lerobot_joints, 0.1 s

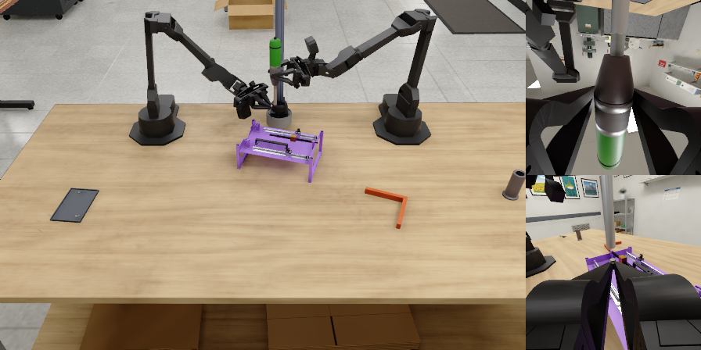R joints 97 6 133 -118 59 -35, 163 -38 165, 68 73 -13, 73 -68 0, 2. L joints 76 -3 122 1 -33 -1, 181 -26 302, 24 -97 8, 97 24 0, 36. Camera 1519 -42 956, -78 -1 -63, -1 100 -1
{"right_j1.pos": 96.9, "right_j2.pos": 6.2, "right_j3.pos": 133.2, "right_j4.pos": -117.8, "right_j5.pos": 59.0, "right_j6.pos": -35.2, "right_grip.pos": 3, "left_j1.pos": 76.5, "left_j2.pos": -2.9, "left_j3.pos": 121.5, "left_j4.pos": 0.8, "left_j5.pos": -33.0, "left_j6.pos": -0.8, "left_grip.pos": 55}

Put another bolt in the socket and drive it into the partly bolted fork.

{"right_j1.pos": 94.9, "right_j2.pos": 7.3, "right_j3.pos": 131.6, "right_j4.pos": -119.5, "right_j5.pos": 57.7, "right_j6.pos": -35.1, "right_grip.pos": 0, "left_j1.pos": 76.5, "left_j2.pos": -2.9, "left_j3.pos": 121.5, "left_j4.pos": 0.8, "left_j5.pos": -33.0, "left_j6.pos": -0.8, "left_grip.pos": 39}
